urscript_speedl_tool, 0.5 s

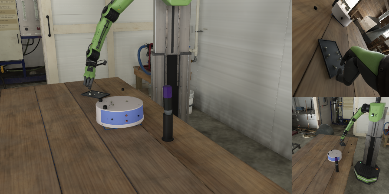R -345 484 1665, -20 98 -5, 10 -3 -99, 4, tips 17 33 106, 18 61 108, 6 43 74, -10 41 66. Base. Camera 508, 0 31 95, 100 1 0

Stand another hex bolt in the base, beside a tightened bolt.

speedl(in_tool([0.020, 0.000, 0.039, 0.02, 0.00, 0.11]), a=5)
rq_move(243)
set_thumb([0.000, 0.000, 0.000])
set_index([0.000, 0.000, 0.000])
set_middle([0.000, 0.000, 0.000])
set_ring([0.000, 0.000, 0.000])
set_base([0.000, 0.000, 0.000])
